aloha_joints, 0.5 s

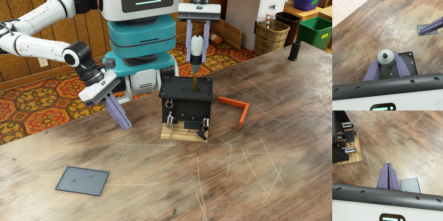R joints 70 63 -71 110 -99 61 3, 525 -215 161, 39 37 -84, 67 -74 -2, 2. L joints 102 35 -80 119 77 -80 57, 481 40 319, 51 -28 -81, -47 -88 0, 37. Torso joints 348. Base. Camera 1245 -359 798, -73 28 -63, 37 93 -1
[1.782, 0.616, -1.396, 2.069, 1.346, -1.397, 1.000, 0.29, 1.216, 1.102, -1.246, 1.919, -1.733, 1.062, 0.060, 0.01, 0.348, 0.000, 0.000, 0.000]

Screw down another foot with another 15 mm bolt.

[1.773, 0.613, -1.404, 2.067, 1.338, -1.392, 0.999, 0.21, 1.120, 1.135, -1.193, 2.119, -1.930, 0.787, 0.249, 0.00, 0.348, 0.000, 0.000, 0.000]
